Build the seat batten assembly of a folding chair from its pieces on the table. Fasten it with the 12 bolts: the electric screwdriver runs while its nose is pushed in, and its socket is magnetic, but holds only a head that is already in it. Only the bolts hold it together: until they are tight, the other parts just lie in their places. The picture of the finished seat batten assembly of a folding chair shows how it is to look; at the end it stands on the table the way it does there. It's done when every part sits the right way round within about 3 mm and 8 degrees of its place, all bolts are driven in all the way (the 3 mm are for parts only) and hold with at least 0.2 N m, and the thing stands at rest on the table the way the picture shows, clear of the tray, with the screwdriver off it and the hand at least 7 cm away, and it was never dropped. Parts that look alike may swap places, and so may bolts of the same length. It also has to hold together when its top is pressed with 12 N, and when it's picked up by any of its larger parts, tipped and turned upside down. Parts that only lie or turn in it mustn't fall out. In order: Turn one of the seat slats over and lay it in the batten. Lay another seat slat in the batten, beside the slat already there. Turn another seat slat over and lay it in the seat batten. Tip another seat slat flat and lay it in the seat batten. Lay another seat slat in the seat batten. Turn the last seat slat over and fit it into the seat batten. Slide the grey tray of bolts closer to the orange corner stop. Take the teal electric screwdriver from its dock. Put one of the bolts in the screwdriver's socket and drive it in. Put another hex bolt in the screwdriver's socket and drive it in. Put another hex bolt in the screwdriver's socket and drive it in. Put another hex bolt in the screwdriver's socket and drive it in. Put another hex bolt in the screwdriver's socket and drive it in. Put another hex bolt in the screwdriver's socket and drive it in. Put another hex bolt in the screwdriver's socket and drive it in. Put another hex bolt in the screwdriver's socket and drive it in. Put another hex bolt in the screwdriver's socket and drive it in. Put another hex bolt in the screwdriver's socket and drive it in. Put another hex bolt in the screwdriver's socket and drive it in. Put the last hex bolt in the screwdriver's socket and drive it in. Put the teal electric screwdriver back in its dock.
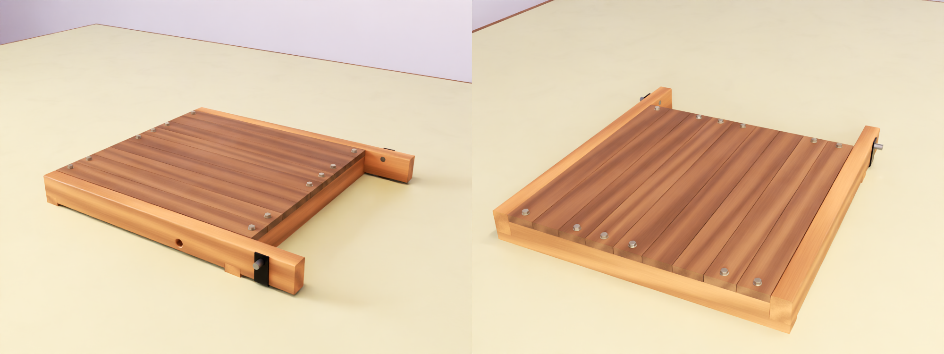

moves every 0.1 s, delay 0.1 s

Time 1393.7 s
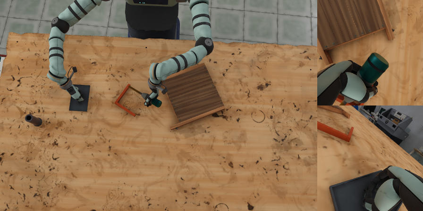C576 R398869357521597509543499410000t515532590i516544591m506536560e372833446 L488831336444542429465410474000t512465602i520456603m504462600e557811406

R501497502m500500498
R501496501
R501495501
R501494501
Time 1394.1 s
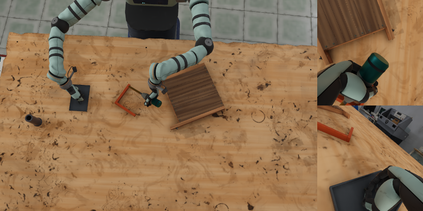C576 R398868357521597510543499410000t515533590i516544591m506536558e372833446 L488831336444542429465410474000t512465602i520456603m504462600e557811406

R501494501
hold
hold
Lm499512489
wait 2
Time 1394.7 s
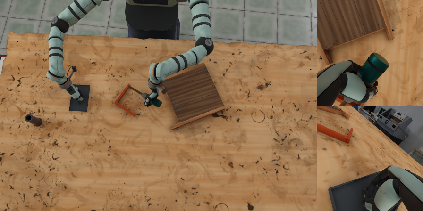C576 R398867357521597509543499410000t515533590i516544591m506536558e372833445 L488831336444542429465410474000t512465602i520456603m504462600e557811406

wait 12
Rt500501499 Li498508497
R501497502 L501497502500498501500
R501495501 L502497503500496501500
R501490501 L502496504500493502500
R501485502 L502495505499489503500
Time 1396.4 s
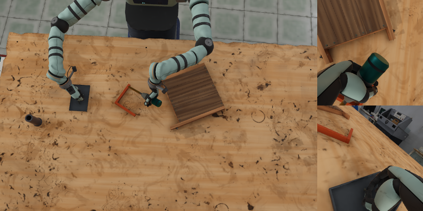C576 R398866357521597510543499410000t515533590i516544591m506536558e372832445 L488830337446542427467410473000t512465602i521456603m504462600e558811406

R504481503500502500500 L502495505499489502500e498497500
R508478504500504498500 L501496504499492501500
R512479504501507495500 L501496502500495501500
R517482504501510493500
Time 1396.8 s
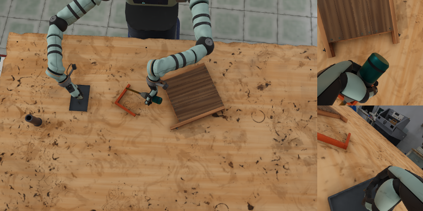C576 R400858357524597509539499408000t515533590i516544591m506536558e370828446 L489829338456539419474408470000t512465602i521456603m504462600e558810406

R522485505502513492500
R524488506502515491500 L502498502500500500500
R526490507502516490500
R527491507502516490500t500501500
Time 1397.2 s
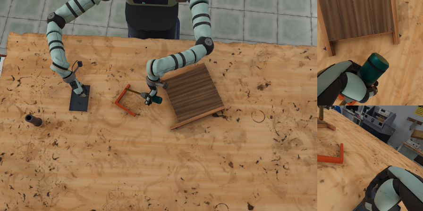C576 R410853359537593505519498402000t515533590i516544591m506536558e368826449 L489829338457539419475408470000t512465602i521456603m504462600e558810406

R526491507502516490500
R526490507503516490500
R527490507503515490500 Li497508497
R527491507502515490500
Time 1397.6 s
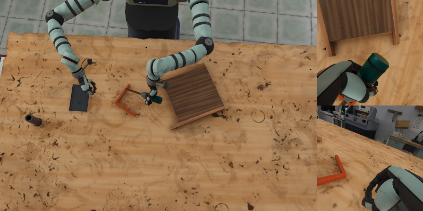C576 R422849362551586498494501400000t515533590i516544591m506536558e367824450 L489829338457539419475408470000t512465602i521456603m504462600e558810406

R526492507502516490500
R527491507502516490500 Li498509496
R526491507502514491500
R522492506502512492500
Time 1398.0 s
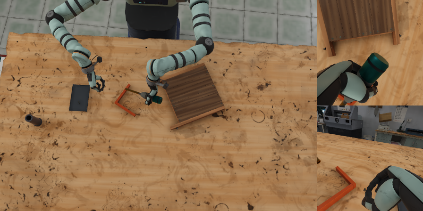C576 R435846364561578487471507405000t515533590i516544591m506536558e368824448 L489829338457539419475408470000t512465602i520457603m504462600e558810406

R516494505502510494500 Li497506498
R510495504501506496500
R506496503500503498500
Li498509496
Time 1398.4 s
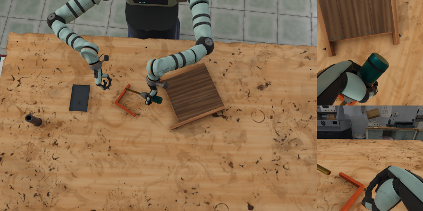C576 R441844365565573480460512409000t515533590i516544591m506536558e370825446 L489829338457539419475408470000t512465602i519456603m504462600e558810406

Li498510496
hold
Li498509497
hold
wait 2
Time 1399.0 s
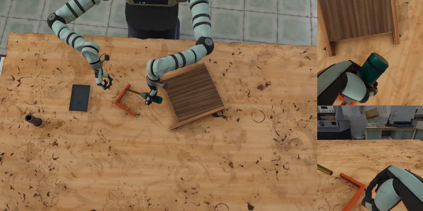C576 R441844365565573480459512409000t515533590i516544591m506536558e370825446 L489829338457539419475408470000t512465602i518457602m504462600e558810406

Li498510495
hold
hold
Li499508497
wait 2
Li498507497
hold
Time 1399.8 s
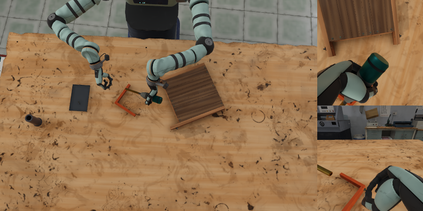C576 R441844365565573480459512409000t515533590i516544591m506536558e370825446 L489829338457539419475408470000t512465602i520457603m504462600e558810406

hold
Ri500499500 Li499508497
hold
hold
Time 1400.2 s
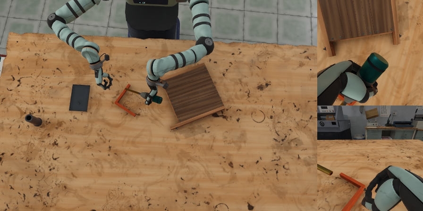C576 R441844365565573480459512409000t515533590i516544591m506536558e370825446 L489829338457539419475408470000t512465602i520457603m504462600e558810406

Li498507498m499513489
Li498506498
hold
Li498508497
hold
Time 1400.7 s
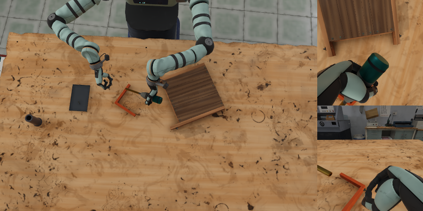C576 R441844365565573480459512409000t515533590i516544591m506536558e370825446 L489829338457539419475408470000t512465602i520456603m504462600e558810406

hold
Li497507498
hold
Li497508497
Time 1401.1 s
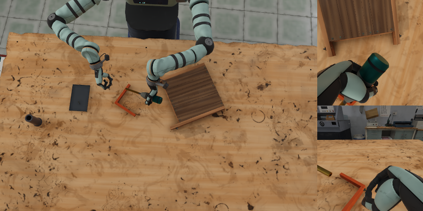C576 R441844365565573480459512409000t515533590i516544591m506536558e370825446 L489829338457539419475408470000t512465602i520455604m504462600e558810406

Li498511495
Li498511495m499512489
Li498509496
Li498506498
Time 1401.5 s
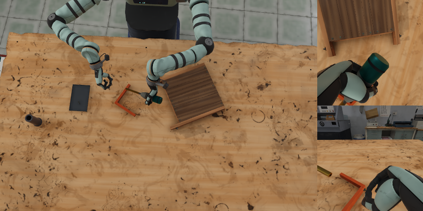C576 R441844365565573480459512409000t515533590i516544591m506536558e370825446 L489829338457539419475408470000t512465602i520457603m504462600e558810406

hold
Li498507498
Li498508497
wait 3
Li497507497
hold
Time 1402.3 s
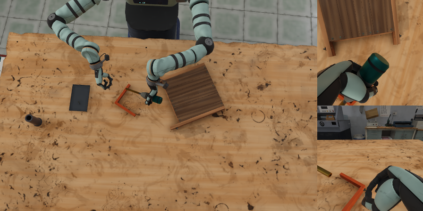C576 R441844365565573480459512409000t515533590i516544591m506536558e370825446 L489829338457539419475408470000t512465602i520457603m504462600e558810406

hold
Li498508497
hold
R502498501
R506497500497501501500
R510495498494502503500
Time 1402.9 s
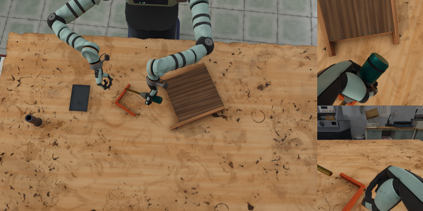C576 R441844365565573479459511409000t515533590i516544591m506536558e370825445 L489829338457539419475408470000t512465602i519456603m504462600e558810406

R516493496490503505500
R522492494487504506500
R523492493486504506500
R522492494486504505500
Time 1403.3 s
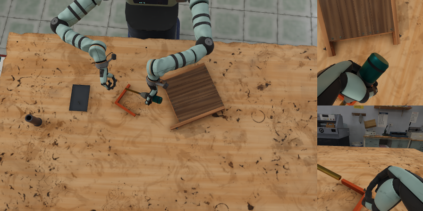C576 R449842362558573465455493411000t515533590i516544591m506536558e376830439 L489829338457539419475408470000t512465602i519456603m504462600e558810406

R517494496489503504500
R511496498493502503500i500498499
L500497502
R502498501
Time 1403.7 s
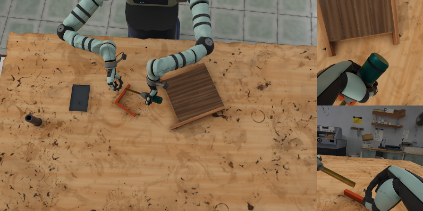C576 R454840359552571453452479415000t515533590i516544591m506536558e381834435 L489829338457539419475408470000t512465602i519456603m504462600e558810406

Rt500501500
hold
hold
hold
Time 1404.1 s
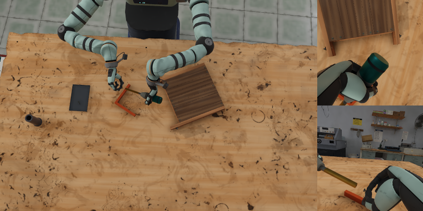C576 R455840359553571453452479415000t515533590i516543591m506536558e381834435 L489829338457539419475408470000t512465602i519456603m504462600e558810406

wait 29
Lt495484493
hold
hold
hold
hold
hold
hold
hold
hold
R502497501499500499500
R505495501499500498500
R508495500498499497500
R508495500498499497500
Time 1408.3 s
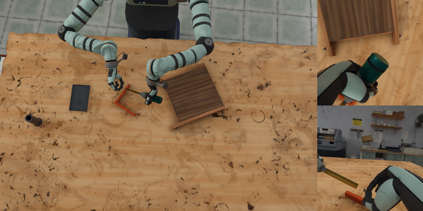C576 R456839359554569452452479415000t515533590i516543591m506536558e382835435 L489829338457539419475408470000t512465602i519456603m504462600e558810406

R506495500499499498500
R504495500
R502497500
R502498500
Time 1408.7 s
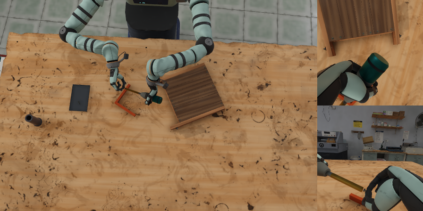C576 R458838358556567452452479415000t515533590i516543591m506536558e383835434 L489829338457539419475408470000t512465602i519456603m504462600e558810406

R502499500
hold
R501499501
R501500500
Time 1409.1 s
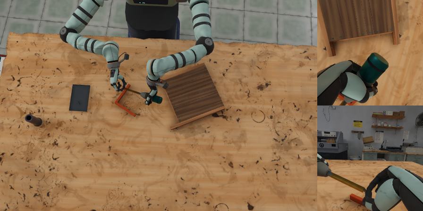C576 R459839358556567452452479415000t515533590i516544592m506536558e383835433 L489829338457539419475408470000t512465602i519456603m504462600e558810406

hold
R501499501
R501499501
hold
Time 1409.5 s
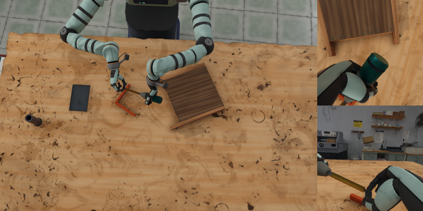C576 R459839357556567452452479415000t515533590i516544592m506536558e384836433 L489829338457539419475408470000t512465602i519456603m504462600e558810406

R500498501500501501500
R501497502501501503500
R501496502503501505500
R502496501504502507500
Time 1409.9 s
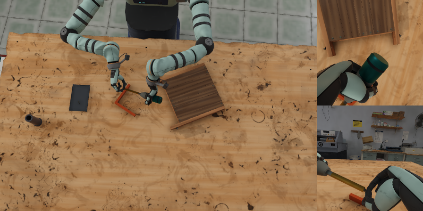C576 R459839357554569452452479415000t515533590i516544592m506536558e385834432 L489829338457539419475408470000t512465602i519456603m504462600e558810406

R502496501504502508500
R502496502504502508500
R501496502504502508500
R502497501504502508500
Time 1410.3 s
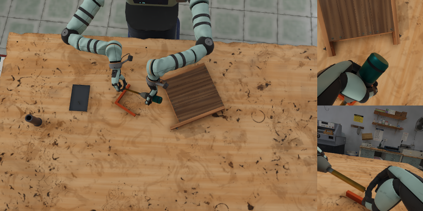C576 R459839358544578455452478415000t515533590i516544592m506536558e388831428 L489829338457539419475408470000t512465602i519456603m504462600e558810406

R502496501504502508500
R502496501504502507500
R502497502503502507500
R501496502503501506500t500502499
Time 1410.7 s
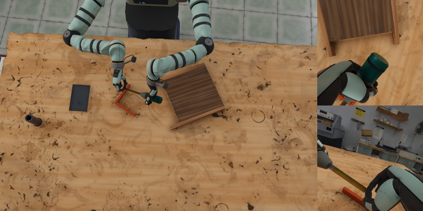C576 R459838358533585459452478415000t515533590i516544592m506536558e392828424 L489829338457539419475408470000t512465602i519456603m504462600e558810406

R501496501502501504500
hold
hold
hold
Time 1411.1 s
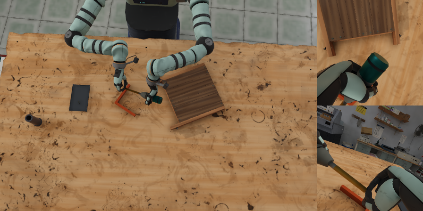C576 R459838358528588461452478415000t514533590i516544592m506536558e393827423 L489829338457539419475408469000t512465602i519456603m504462600e558810406

R500499502499499498500
R499500502497498493500e491504507
R496501503495498490500 Li498507497
R492501505494498490500
